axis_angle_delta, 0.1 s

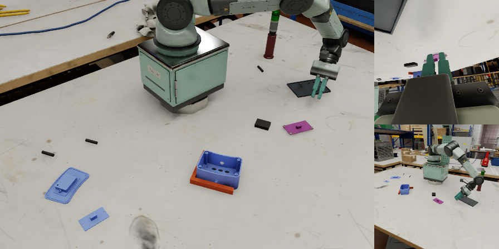R 349 352 57, 27 -61 -75, 91 41 0, 11. Camera 875 -688 816, -59 48 -65, 63 78 0

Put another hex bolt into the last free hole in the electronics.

position: -2.2 3.1 -0.1; rotation: 0.88 0.43 0.21 9.6
